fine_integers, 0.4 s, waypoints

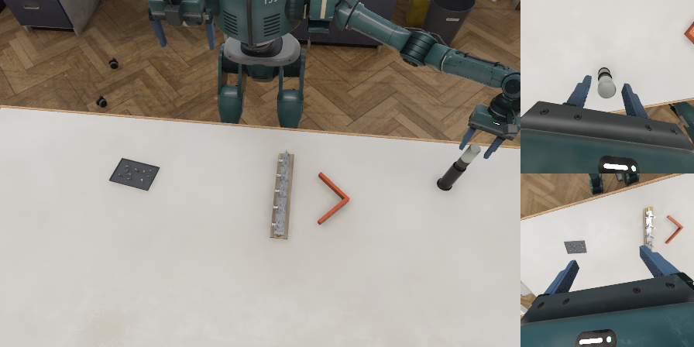R 402 -110 483, -1 0 -100, 0 100 0, 110. L 444 672 210, 24 -9 -97, -37 -93 0, 56. Base. Camera 1078 169 1035, -51 -9 -86, -12 99 -3
40202,-10985,48281,23,-31334,-8,11000,44357,67199,20953,30175,-5725,3908,5552,0,0,0

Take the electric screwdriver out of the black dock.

40192,-10983,48309,21,-31335,-5,11000,44417,67166,15387,30165,-5725,3933,5644,-3,0,0
